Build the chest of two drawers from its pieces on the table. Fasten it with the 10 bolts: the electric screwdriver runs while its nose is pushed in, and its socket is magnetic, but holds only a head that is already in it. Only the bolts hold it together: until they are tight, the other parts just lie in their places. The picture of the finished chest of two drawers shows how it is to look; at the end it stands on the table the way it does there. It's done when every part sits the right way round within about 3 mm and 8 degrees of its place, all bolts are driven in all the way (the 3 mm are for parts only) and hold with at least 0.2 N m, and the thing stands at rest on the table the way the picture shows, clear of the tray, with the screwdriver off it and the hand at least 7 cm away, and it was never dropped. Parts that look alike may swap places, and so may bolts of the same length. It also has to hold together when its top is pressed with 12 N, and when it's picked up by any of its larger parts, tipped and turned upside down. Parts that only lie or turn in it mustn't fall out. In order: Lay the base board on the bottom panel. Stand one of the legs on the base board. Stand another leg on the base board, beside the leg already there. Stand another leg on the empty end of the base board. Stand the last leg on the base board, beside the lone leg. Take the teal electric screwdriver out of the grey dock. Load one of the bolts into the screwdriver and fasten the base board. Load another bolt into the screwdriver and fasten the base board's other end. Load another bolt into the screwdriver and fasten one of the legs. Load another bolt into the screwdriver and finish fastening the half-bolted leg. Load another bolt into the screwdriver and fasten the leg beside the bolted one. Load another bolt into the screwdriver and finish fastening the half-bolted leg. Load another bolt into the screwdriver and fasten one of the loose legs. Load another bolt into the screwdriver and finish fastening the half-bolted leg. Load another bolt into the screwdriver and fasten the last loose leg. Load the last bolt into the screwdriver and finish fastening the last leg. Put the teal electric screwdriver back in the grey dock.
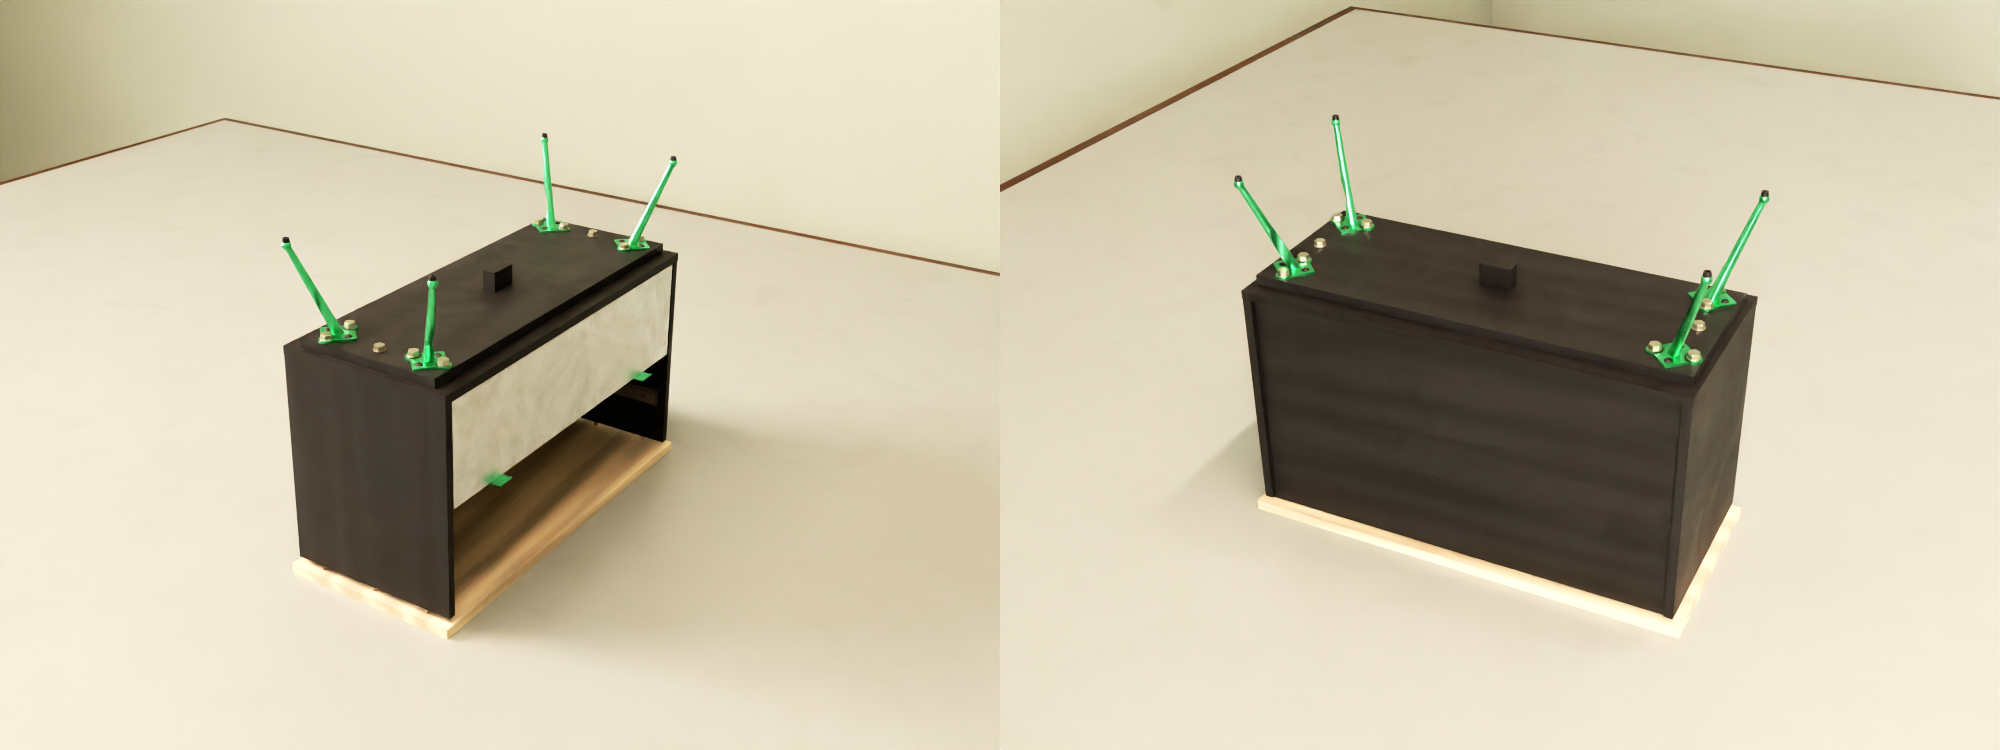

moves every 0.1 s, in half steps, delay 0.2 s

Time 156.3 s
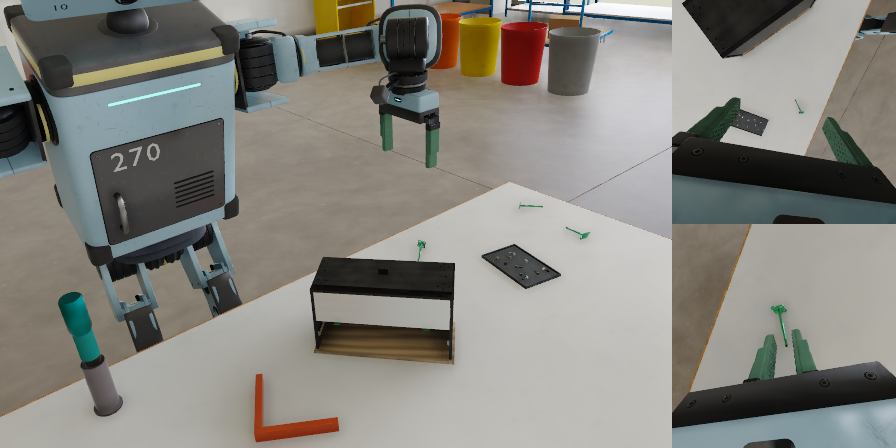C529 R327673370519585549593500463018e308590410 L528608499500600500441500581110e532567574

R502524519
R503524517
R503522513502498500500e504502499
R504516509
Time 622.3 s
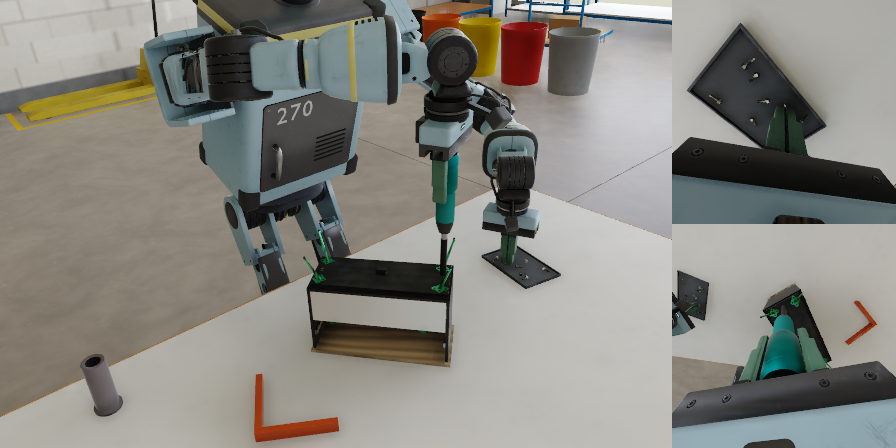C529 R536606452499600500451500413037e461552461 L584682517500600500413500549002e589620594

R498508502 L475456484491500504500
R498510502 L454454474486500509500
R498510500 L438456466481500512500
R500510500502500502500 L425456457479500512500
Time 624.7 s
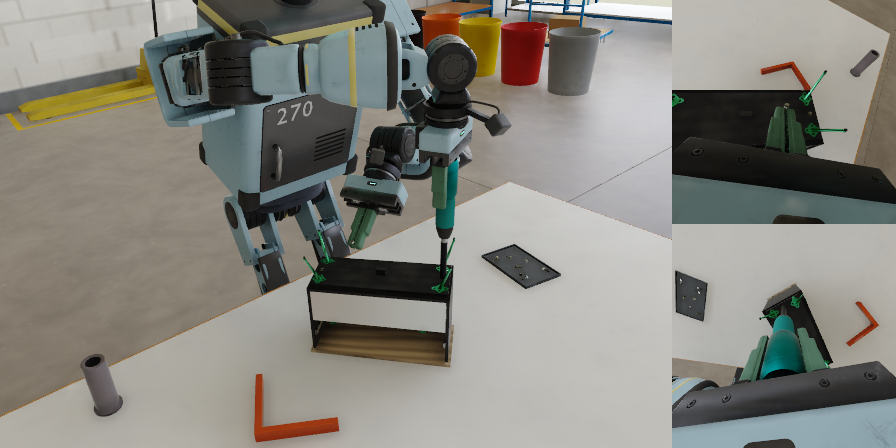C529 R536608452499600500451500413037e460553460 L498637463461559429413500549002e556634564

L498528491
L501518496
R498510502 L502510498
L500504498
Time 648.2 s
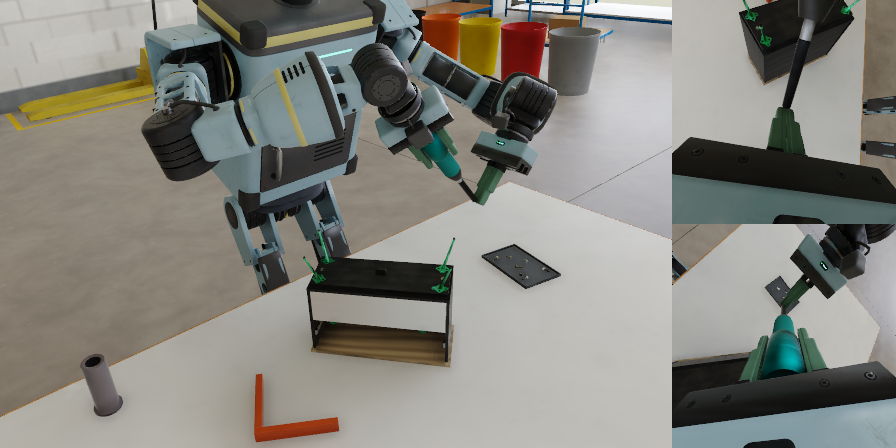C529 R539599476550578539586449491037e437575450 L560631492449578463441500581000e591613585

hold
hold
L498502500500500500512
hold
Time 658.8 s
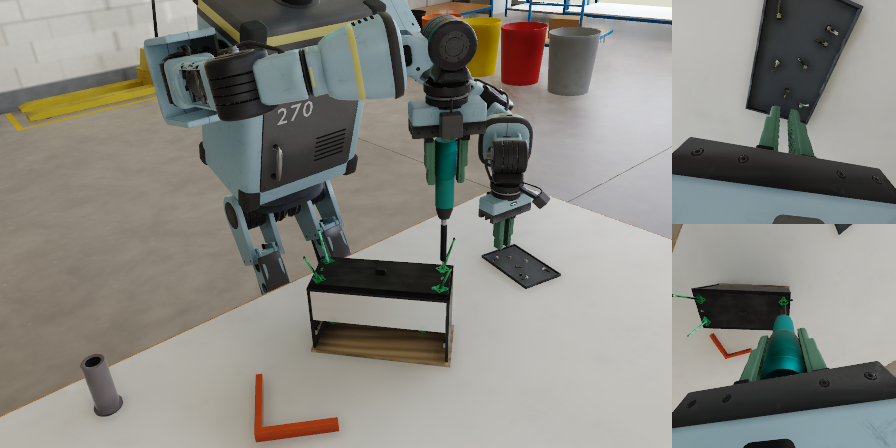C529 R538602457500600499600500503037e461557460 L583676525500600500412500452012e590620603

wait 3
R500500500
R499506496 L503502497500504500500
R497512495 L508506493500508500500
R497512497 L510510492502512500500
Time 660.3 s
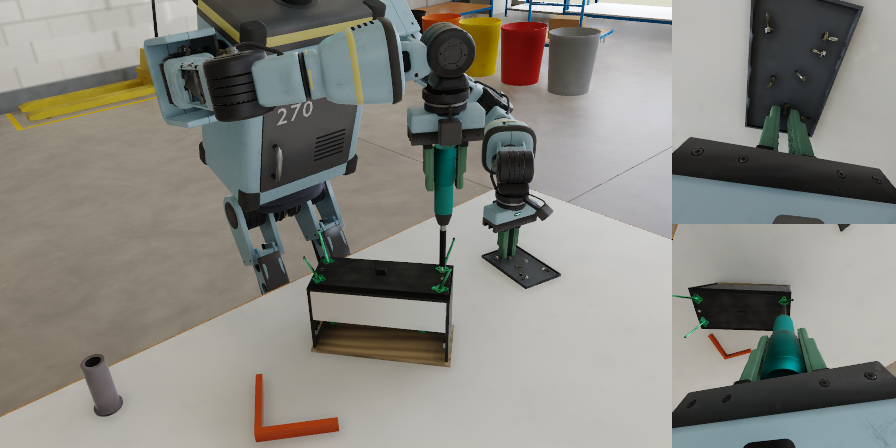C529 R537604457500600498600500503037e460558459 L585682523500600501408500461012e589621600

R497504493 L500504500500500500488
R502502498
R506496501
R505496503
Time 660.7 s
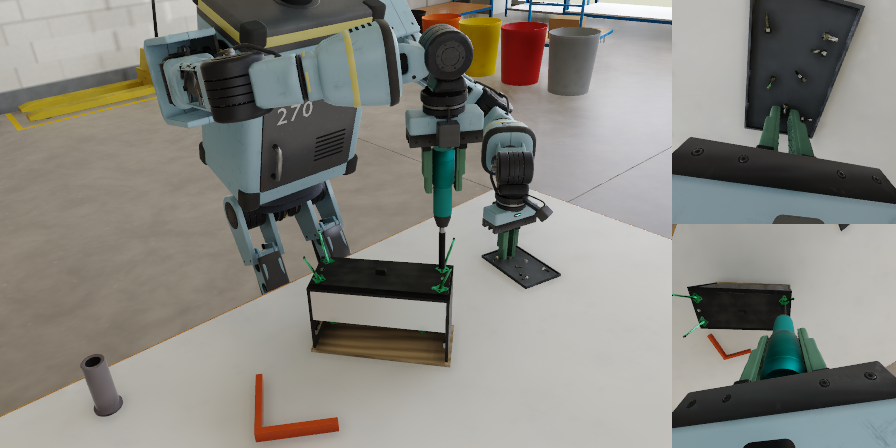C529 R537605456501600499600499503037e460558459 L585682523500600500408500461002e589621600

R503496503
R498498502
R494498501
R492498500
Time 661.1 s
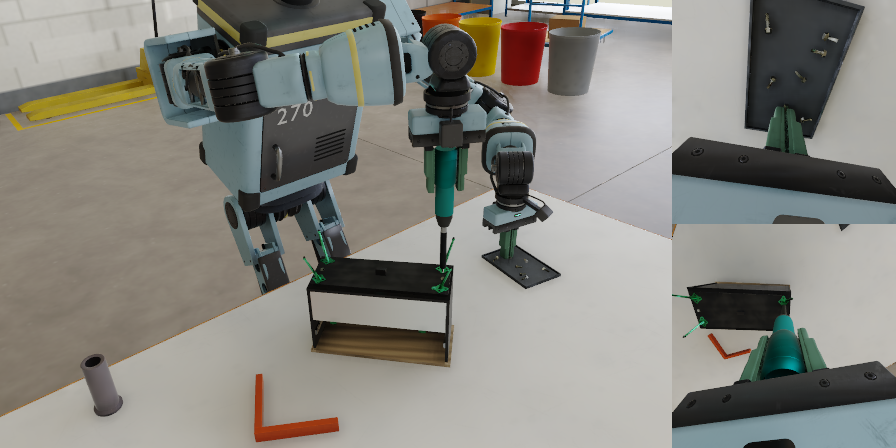C529 R537605456500600498600500503037e461558460 L585682523500600500408500461002e589621600

hold
R500498498
R505498495
R505498495
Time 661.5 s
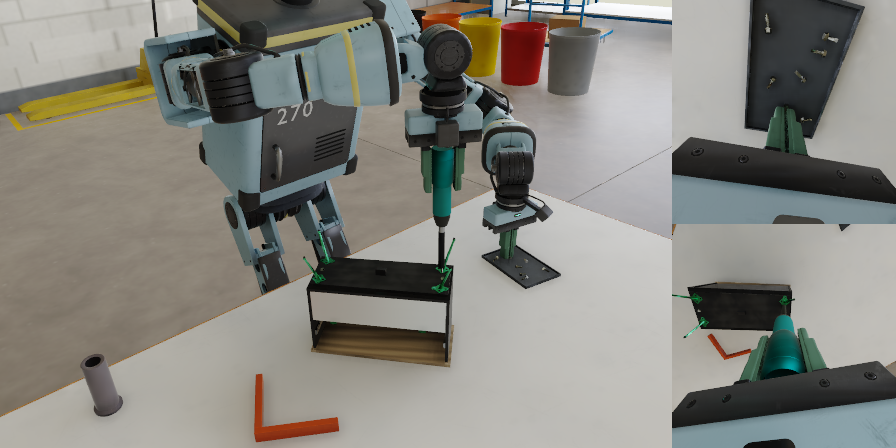C529 R536605456501600498600499503037e459558459 L585682523500600500408500461002e589621600

R505498497500500502500
R500498502
R497498505
R494498507
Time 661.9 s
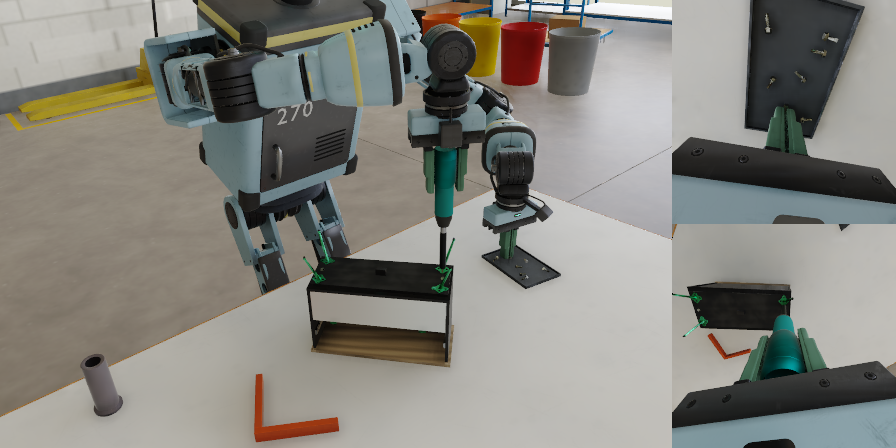C529 R537605456500600499600500503037e461558460 L585682523500600500408500461002e589621600

R496496507
R499496504
R500498500
R501500496
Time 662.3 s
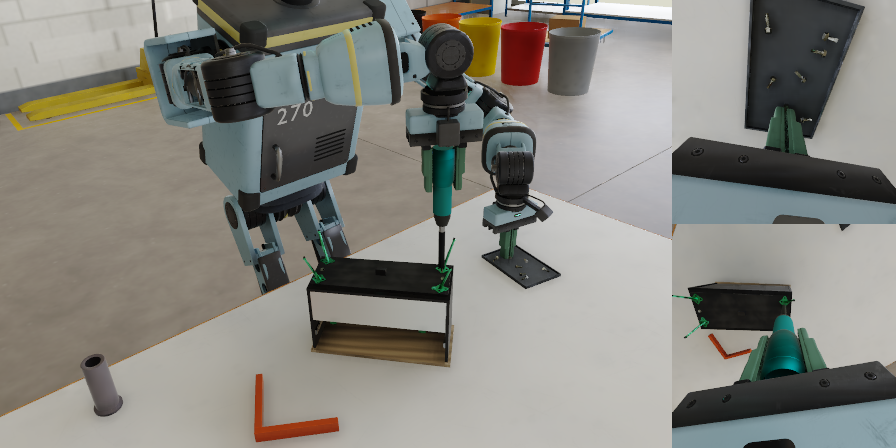C529 R537605457501600498600500502037e460558459 L585682523500600500408500461002e589621600

hold
R500498498
hold
hold
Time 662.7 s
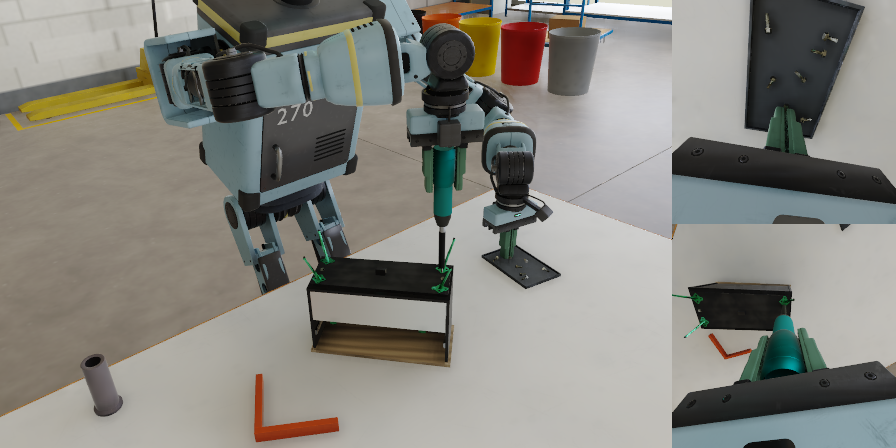C529 R537605456500600498600500503037e460558459 L585682523500600500408500461002e589621600

hold
hold
hold
hold
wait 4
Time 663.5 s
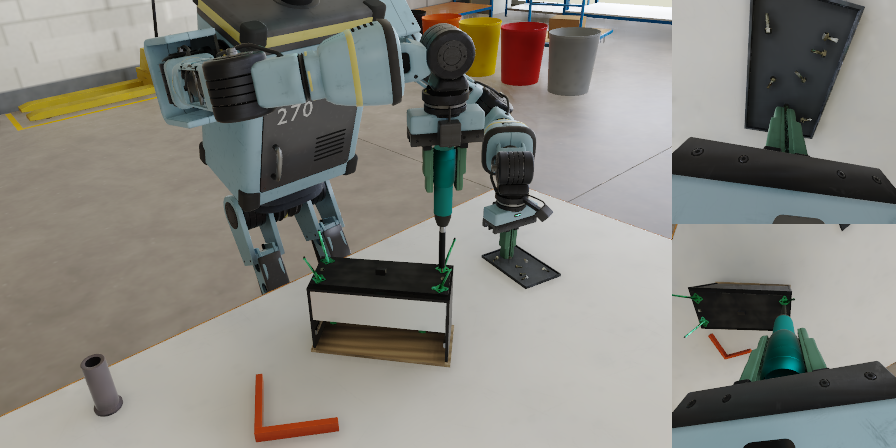C529 R537605456500600499600500503037e460558459 L585682523500600500408500461002e589621600

hold
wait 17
R500502500 L498498500
R500508500 L496488499
R498512500 L488472491496504501500
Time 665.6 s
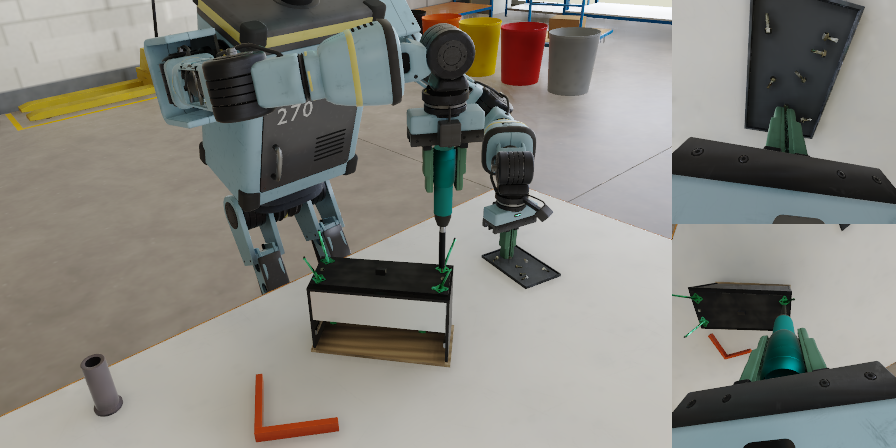C529 R537605456500600499600500503037e460558459 L585682523500600500408500461002e589621600

R498510500 L475460484493508503500
R496512499 L456458474489514506500
R496514499 L443460461482518508500
L432460455479522510500
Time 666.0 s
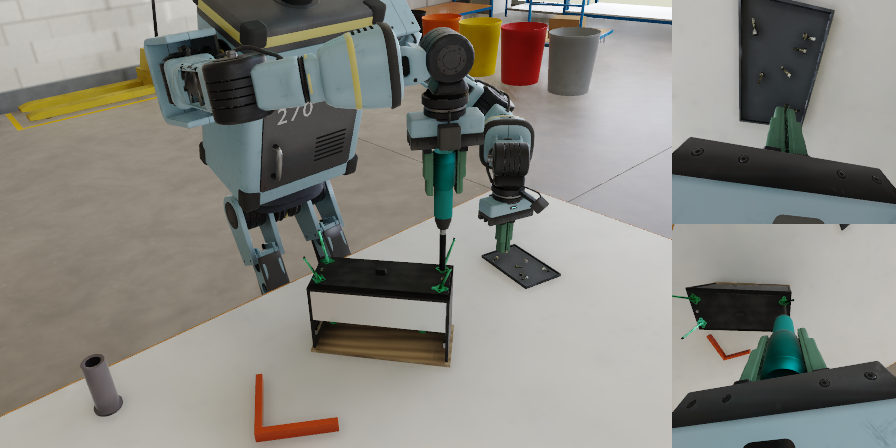C529 R537606456501600498600499503037e460559459 L580674520498600495406496467002e590620599

R498510500 L424458453478524509500
L423458451476524509500
R498510500 L423460449476522507500
L425460449476522507500
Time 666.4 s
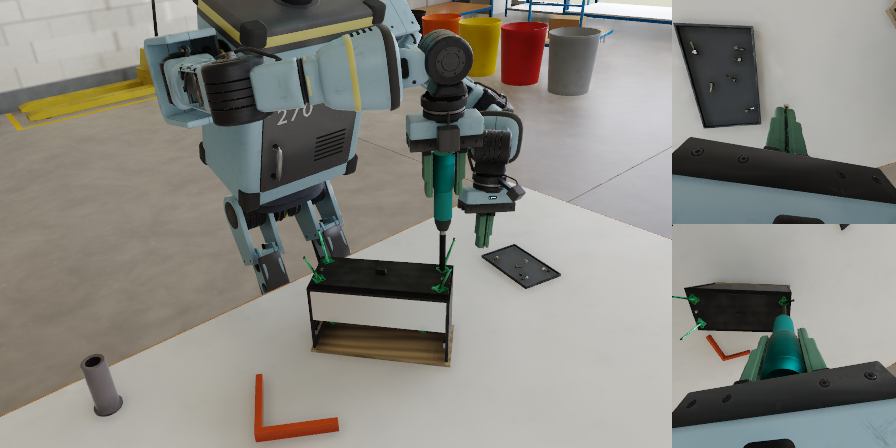C529 R537607456501600498600499503037e460559459 L564665510489597480402486485002e588621595

L425458449474522507500
L425456451472522504500
R500510498 L425456451473522502500
L427456452473520502500
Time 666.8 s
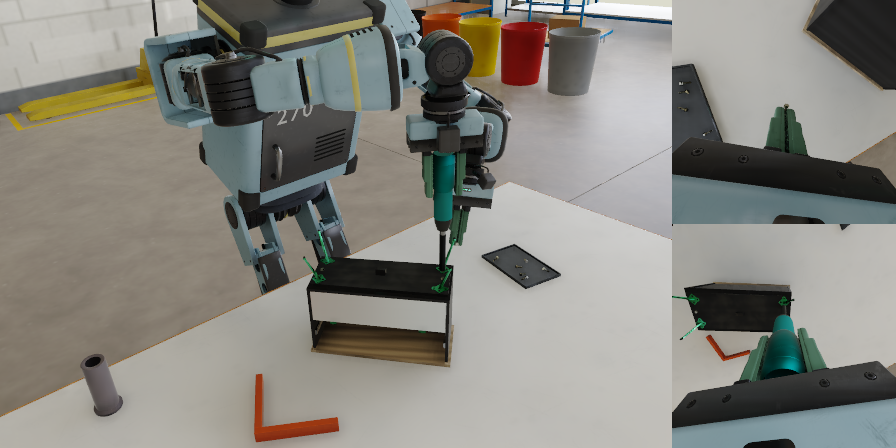C529 R537607456501600498600499503037e460559459 L547656499480591464402481505002e585623589

L428456454473520502500
R498510500 L428456452473520502500
L425454449471520500500
R498510500 L421456448471518500500
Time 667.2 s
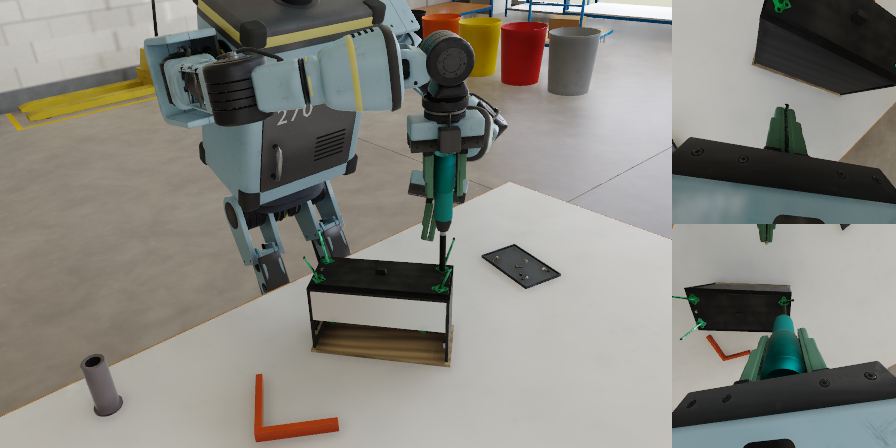C529 R537607456501600499600500503037e460559459 L531647489472582450405482524002e580625581

L421456448469518500500
L427456448470516498500
R498510500 L433456451470516496500
L438468454474514497500
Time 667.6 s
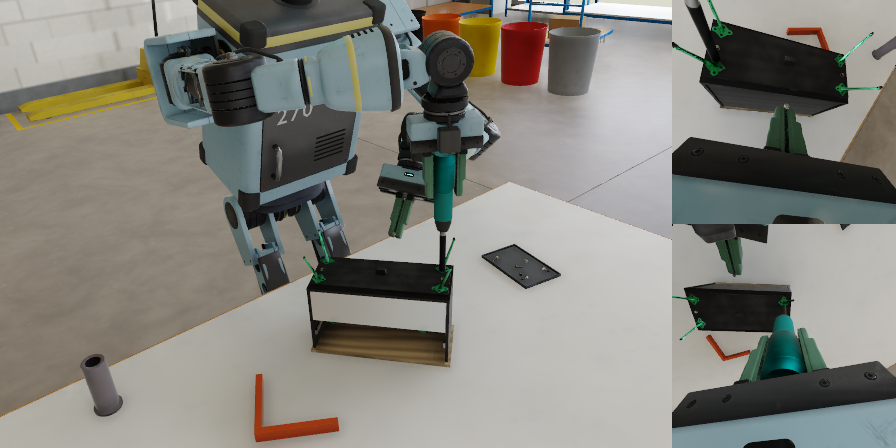C529 R537607456501600498600499503037e460559459 L515637477466570438409490540002e573626571

R498512500 L442484455478510499500
L450508455486506499500
L460530457492504498500
L473540464
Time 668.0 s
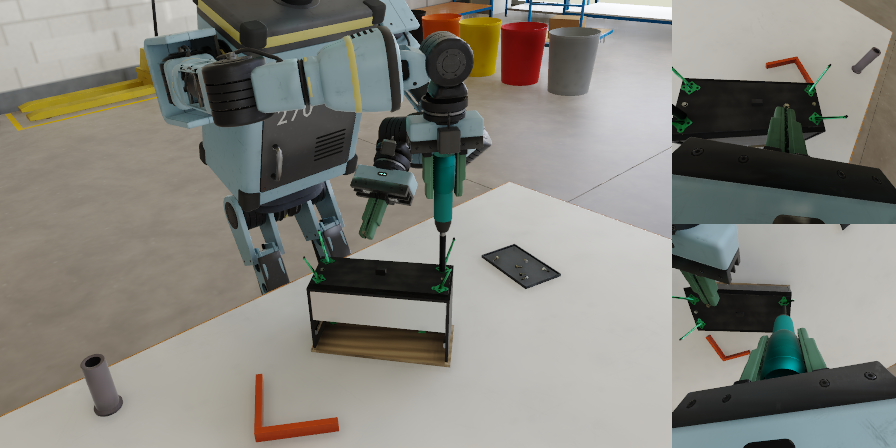C529 R537608456501600498600499503037e460559459 L502633467461560430412499548002e566627564

R498512500 L484540472
L492534480
L494526489
L497516495
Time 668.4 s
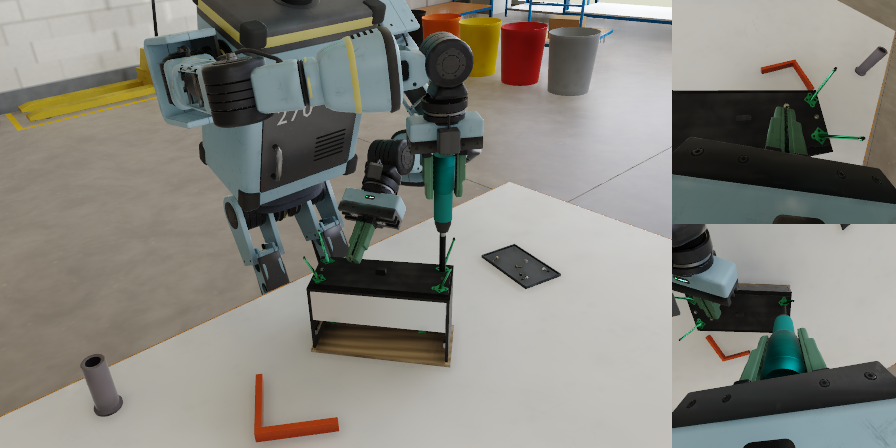C529 R537608456501600498600499503037e460560459 L497641461461559430413500549002e560629561

L500510500
L502508500
hold
hold
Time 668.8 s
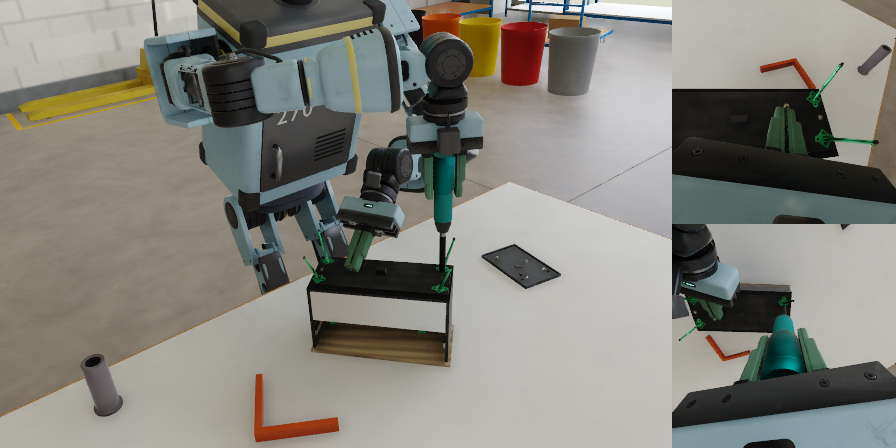C529 R537608456501600498600499503037e460560459 L497643460461559429413500549002e559630562

hold
R498512498
hold
hold
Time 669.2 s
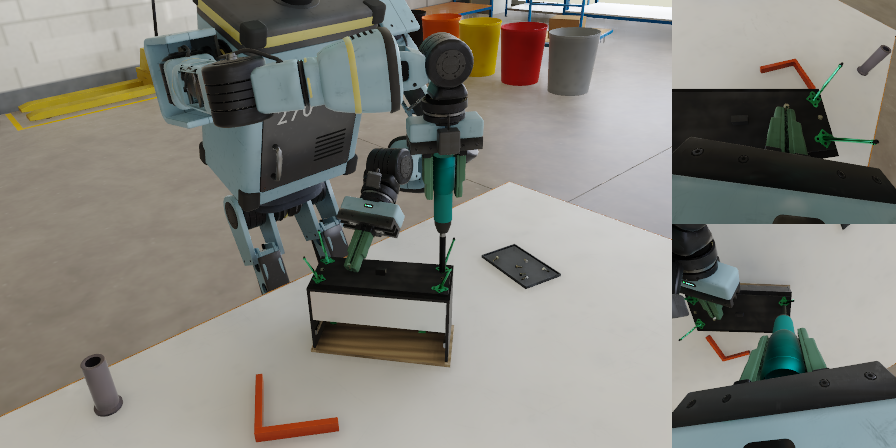C529 R537608456501600498600499503037e460560459 L497643460461558429413500549002e559630562

R498512500
hold
hold
hold
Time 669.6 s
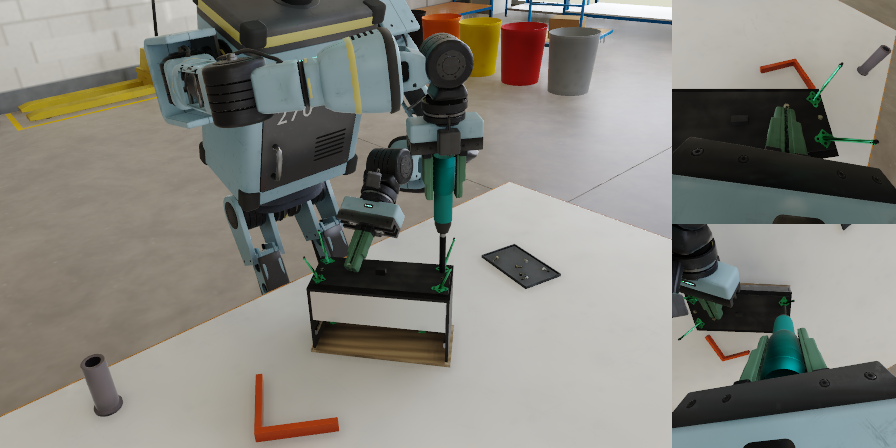C529 R537608456501600498600499503037e460560459 L497643460461558429413500549002e559630562

hold
hold
hold
hold
hold
hold
R498512500
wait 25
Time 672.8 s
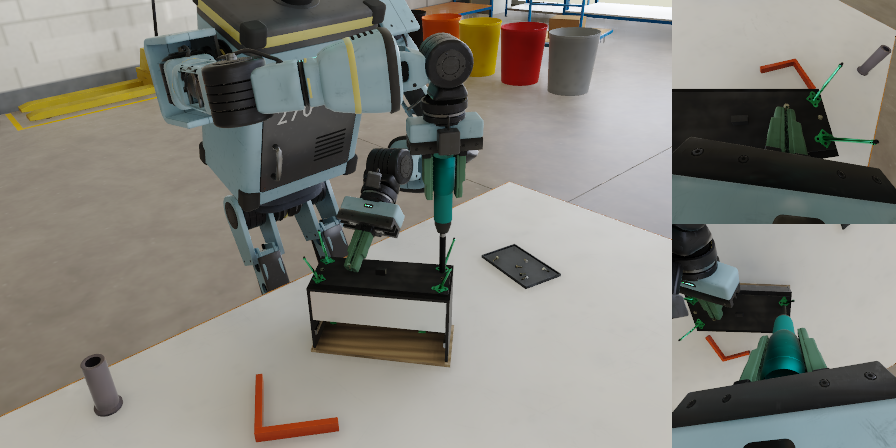C529 R537608456501600498600499503037e460560459 L497643460461559429413500549002e559630562

hold
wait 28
R498506500
R496490501
R496468501
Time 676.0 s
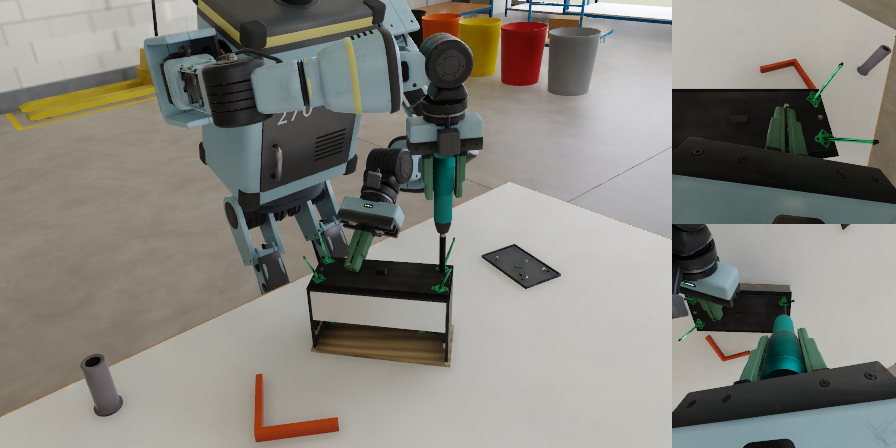C529 R537608456501600498600499503037e460560459 L497643460461559429413500549002e559630562

R496442499
R498422500 L502504500
R500424502 L502494502
R500436500 L502480509
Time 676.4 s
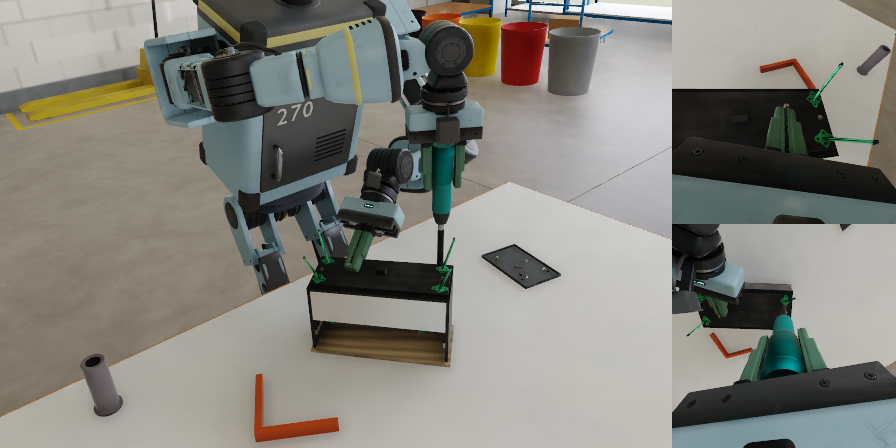C529 R536599456500600498600500502037e460554460 L497643460461559429413500549002e560630562

R500452500 L507466516
R500468502 L514460521
R502482502 L522456529
R502490500 L531458535502504498500
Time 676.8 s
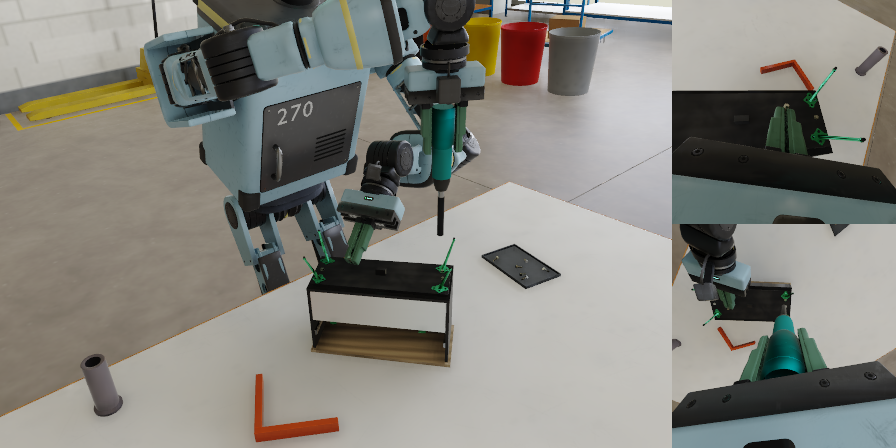C529 R536587456500600499600500502037e461549462 L498638463461559429413500548002e562629562

R502496498 L547470537505508497500
R500494500 L563482538505512495500
R500494502502500498500 L582494538508516493500
R499494506505500495500 L590502540510518492500
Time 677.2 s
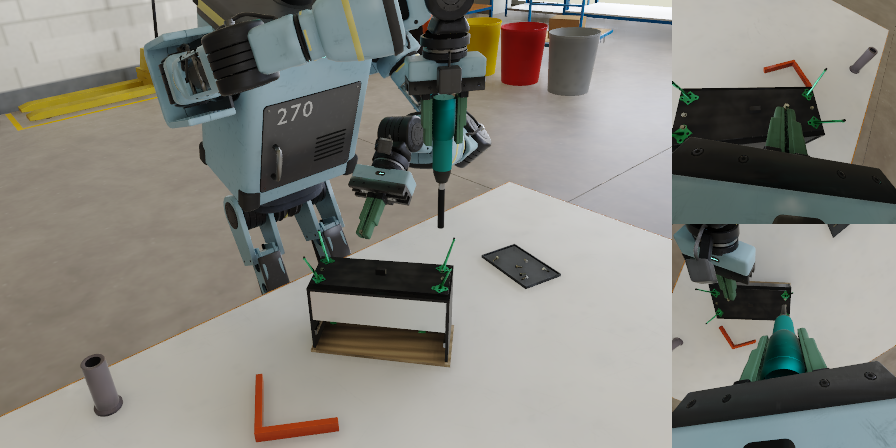C529 R536585456500600498600500503037e462548463 L507630470460561432414501552002e572624567

R496496509509500488500 L590504538510518492500
R495498513512500482500 L590506538510518492500
R494502517517500479500 L592504536509520494500
R493504523520500476500 L592506536509520494500
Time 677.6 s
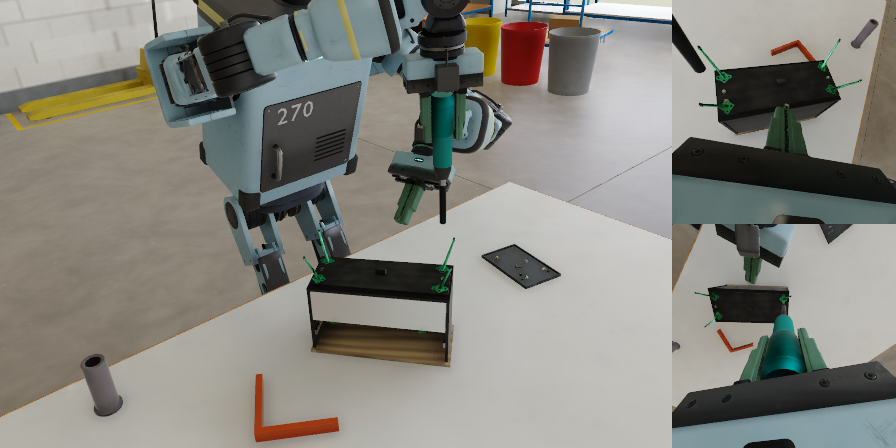C529 R536584458506600503600494502037e457550460 L526630479455568442422502563002e585617577

R492506527520500476500 L591504536509520494500
R492506527520500476500 L586504539509520494500
R494510527520500474500 L580502538508518493500
R495514525520500474500e449538481 L567502531505514495500
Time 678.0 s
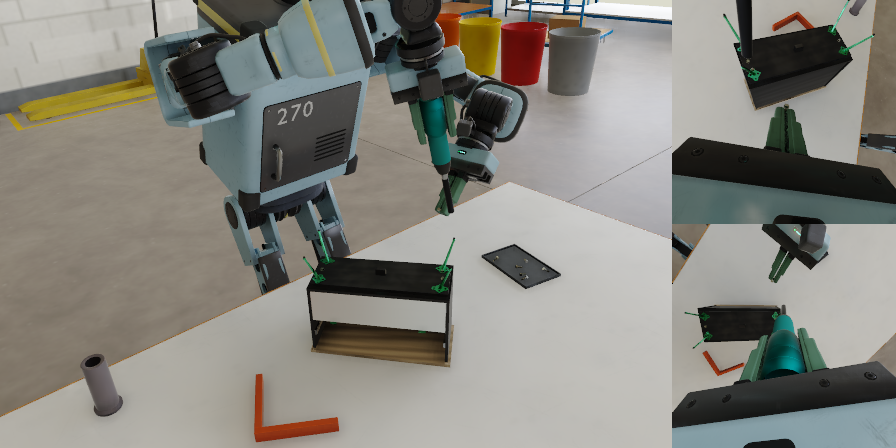C529 R535585463524596516597476500037e446557454 L546631487451574454432501574002e593610585

R494518527520500476500 L547502518505510497500
R496520528518500475500 L528500510504506499500
R500524527517498479500 L511500504502504498500
R507524526514498484500
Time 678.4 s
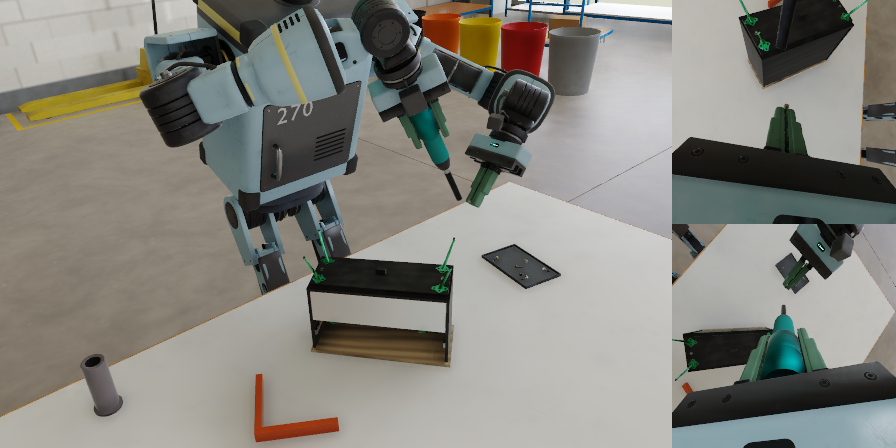C529 R534588469542586529590458495037e436566450 L559631492449577461440500580002e595607588

R513526523508500490500
R517526516
R514520511
R509510506500500498500
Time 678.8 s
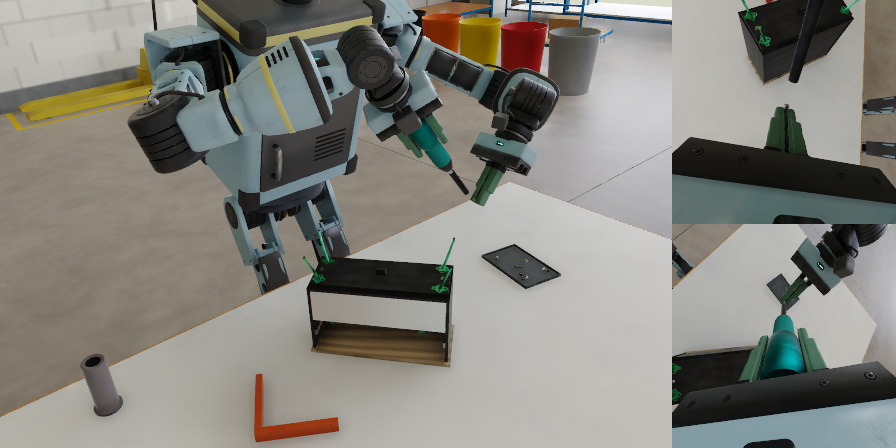C529 R536594474550578536585449492037e434572450 L559631493449577463441500581002e595606588

hold
hold
L500498500
R500500500
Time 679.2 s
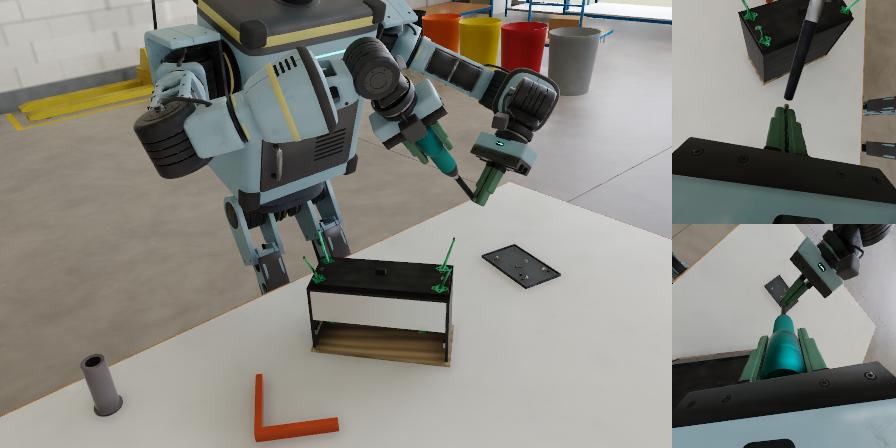C529 R537597476551578536585448492037e435573450 L559631493449577463441500581002e595607588

hold
hold
hold
hold
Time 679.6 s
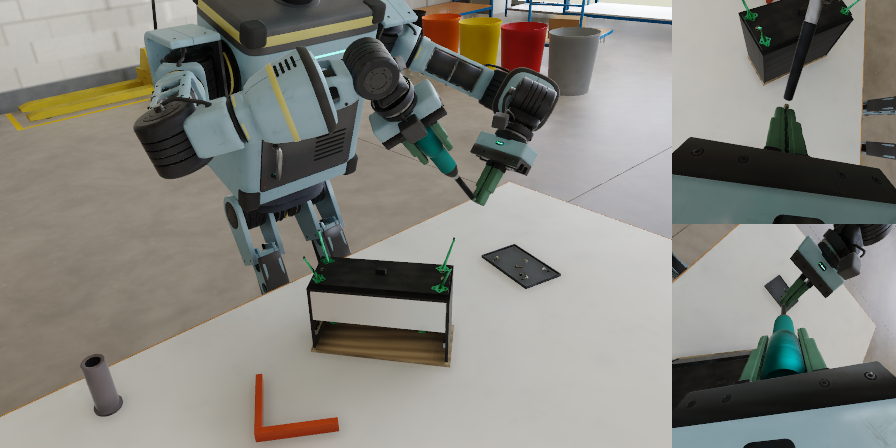C529 R537597476551578536585448492037e435573450 L560631493449577463441500581002e595606588

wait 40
R501502504
R505506507
R505508507
R503504505502500500500
R501502504507508504500 L500500500
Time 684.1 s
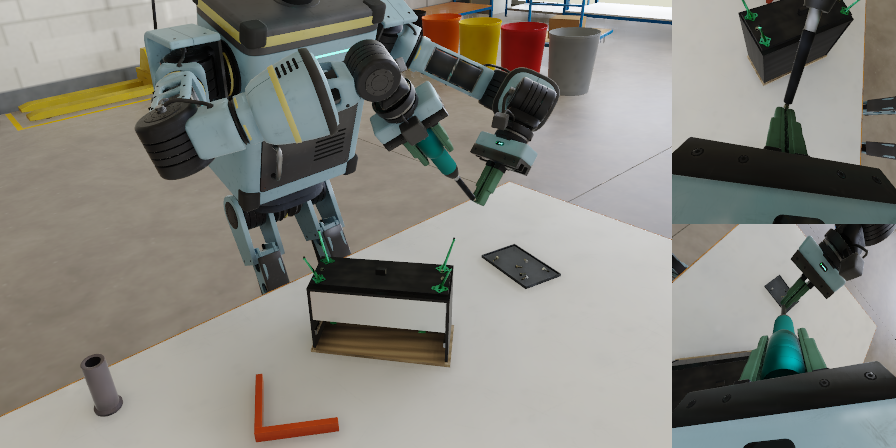C529 R538598477551578536585448492037e435574450 L560631493449577463441500581002e595606588

R501502504513518507500
R500502502516524510500
R500502500518526512500
R500502500517528514500
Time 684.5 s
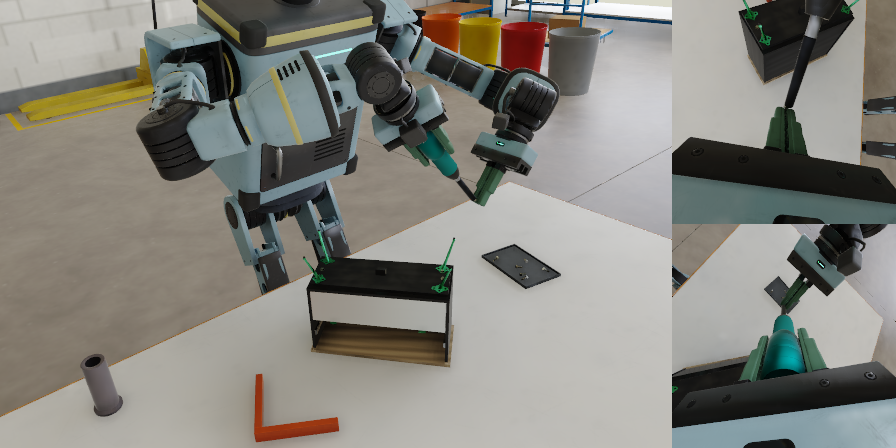C529 R538599477551578537586454478037e435574450 L560631493449578463441500581002e595606588

R504500499517528514500
R503498503520528512500
R503498505520530512500
R499500506519532514500e496488499
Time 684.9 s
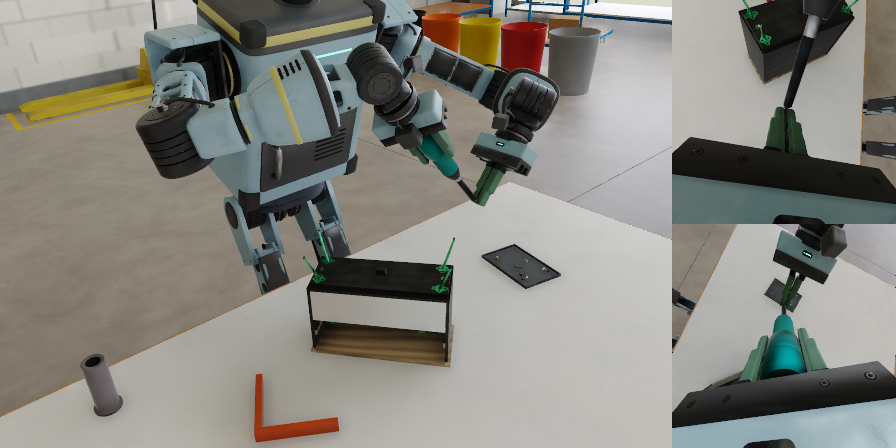C529 R539599477551578537583467455037e436573450 L560631493449578463441500581002e595606588

R497502505523534515500
R497502503527538518500
R498502502530542521500
R500502502530546521500
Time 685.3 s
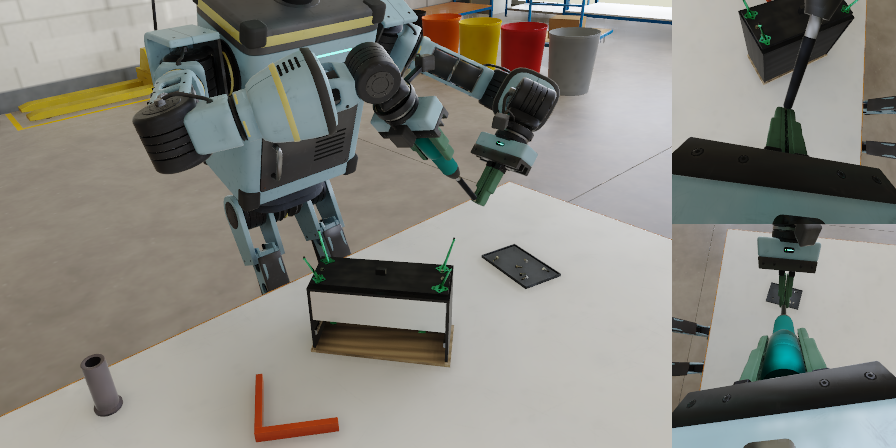C529 R538599478551578537570486430037e435571450 L560631493449578463441500581001e595606588

R500502502530546521500
R502500502530546523500
R502500500532546523500
R500500500532546523500e498484500
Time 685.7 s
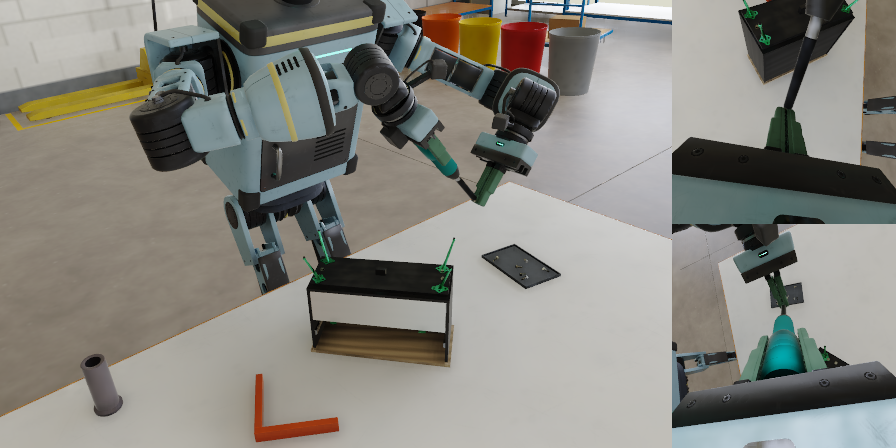C529 R538599478551578537542515410037e434570450 L560631493449578463441500581002e595606588

R500500502530548521500
R500498502530548523500
R500498502532548523500
R502500502534550524500
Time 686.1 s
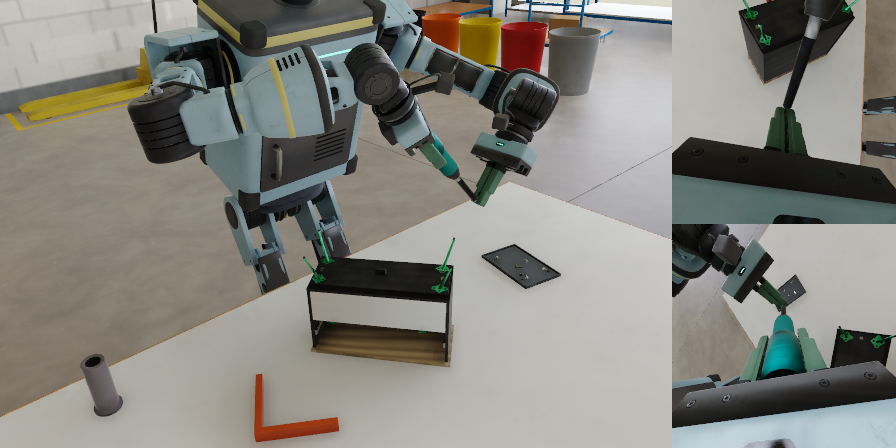C529 R538599478551578536504540409037e433567450 L560631493449578463441500581002e595607588

R502500502532548521500
R502498502519530514500
R500498502507512506500
R500500502502502500500
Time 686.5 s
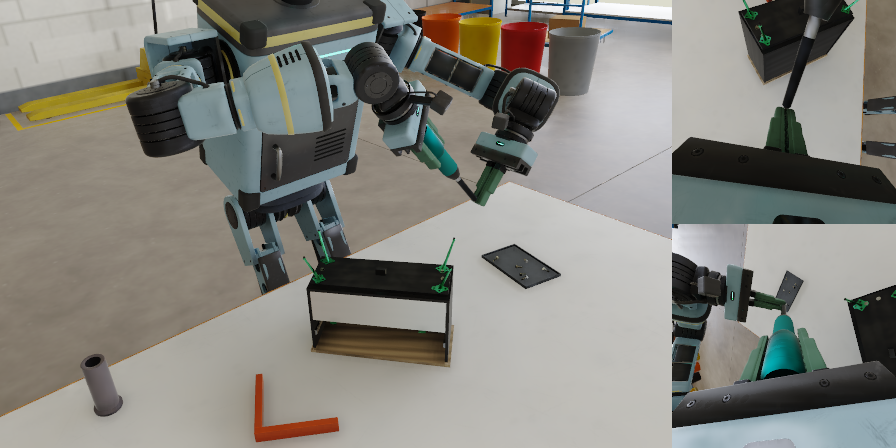C529 R538598478551578536469556423037e433565450 L560631493449578463441500581002e595606588

R500500500
hold
hold
hold
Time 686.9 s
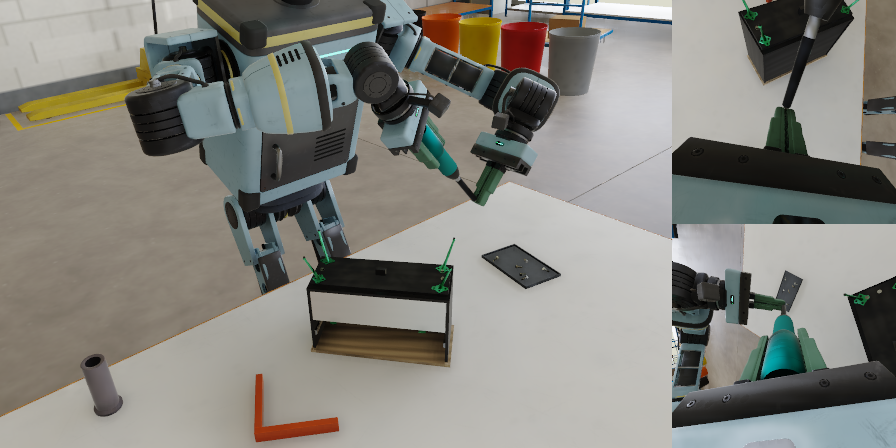C529 R538598478551578536468557424037e433565450 L560631493449578463441500581002e595607588

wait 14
R498494500
R495492497
R495492497
hold
hold
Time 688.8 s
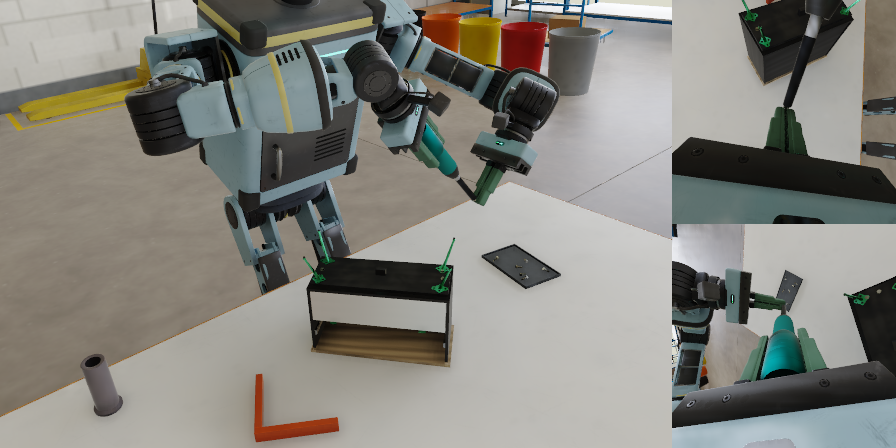C529 R537598478551578536468557424037e433565450 L559631493449577462441500581002e595607588

hold
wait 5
R498496498
R498494498
hold
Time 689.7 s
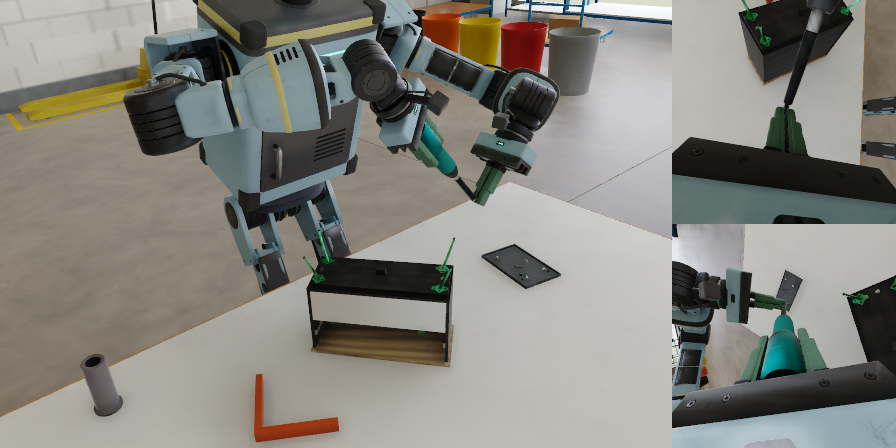C529 R537597477551578536468557424037e432565450 L560631493449577463441500581002e595607588

hold
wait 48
R502504502
R503510505
R503510505495492497500
